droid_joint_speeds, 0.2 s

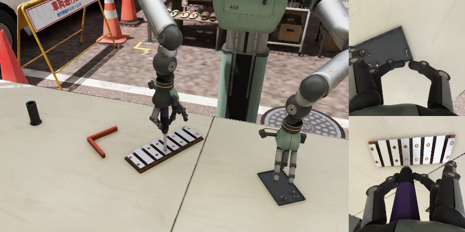R joints 103 26 -126 82 -62 16 0, 599 -207 145, -1 -1 -100, -83 55 1, 21, tips 0 -22 144, 23 87 142, 0 18 145, -23 78 145. L joints 65 31 -74 70 -82 -18 131, 587 201 51, 0 -6 -100, -99 -12 0, 6, tips 0 12 129, 23 -100 131, 0 -11 131, -23 -102 129. Torso joints 764. Base. Camera 1503 81 808, -80 -23 -56, -28 96 1

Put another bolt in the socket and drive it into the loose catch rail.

[-0.68, 0.27, 1.23, -0.26, -0.91, -0.66, -0.51, 0.95, 0.000, 0.000, 0.000, 0.000, 0.000, 0.000, 0.000, 0.000, 0.000, 0.000, 0.000, 0.000, 0.00, -0.01, -0.01, -0.01, 0.01, 0.01, 0.00, 0.95, 0.000, 0.000, 0.000, 0.000, 0.000, 0.000, 0.000, 0.000, 0.000, 0.000, 0.000, 0.000, 0.003, 0.000, 0.000, 0.00]
